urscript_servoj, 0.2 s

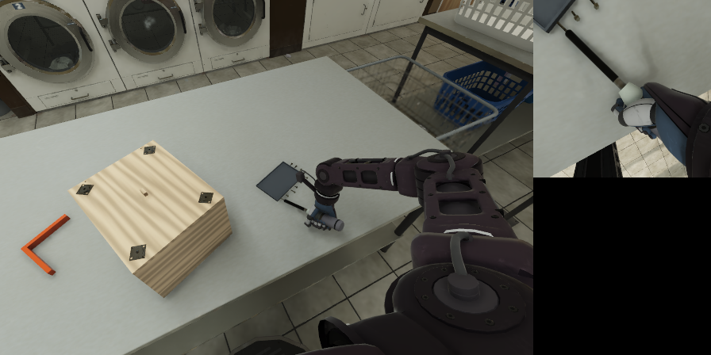R joints 50 58 -89 75 94 -64 81, 364 -294 23, -41 70 -59, 10 -61 -79, 0, tips 30 55 86, 16 29 60, 5 28 60, -7 24 57, -18 24 56. Torso joints 741. Base. Head -26 51. Camera 118 -36 696, 56 -27 -78, -44 -90 0
servoj([0.8769, 1.0116, -1.5616, 1.3078, 1.6383, -1.1249, 1.4189])
rq_move(255)
set_thumb([0.030, 0.055, 0.086])
set_index([0.016, 0.029, 0.060])
set_middle([0.005, 0.028, 0.060])
set_ring([-0.007, 0.024, 0.057])
set_little([-0.018, 0.024, 0.056])
set_torso([0.741])
set_base([0.000, 0.000, 0.0000])
set_head([-0.4503, 0.8973])

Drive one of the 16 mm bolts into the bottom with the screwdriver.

servoj([0.8741, 1.0031, -1.5502, 1.2807, 1.6744, -1.1439, 1.3913])
set_thumb([0.028, 0.062, 0.081])
set_index([0.018, 0.038, 0.044])
set_middle([0.004, 0.036, 0.046])
set_ring([-0.008, 0.034, 0.042])
set_little([-0.018, 0.033, 0.040])
set_base([0.000, 0.000, 0.0002])
set_head([-0.4484, 0.8970])
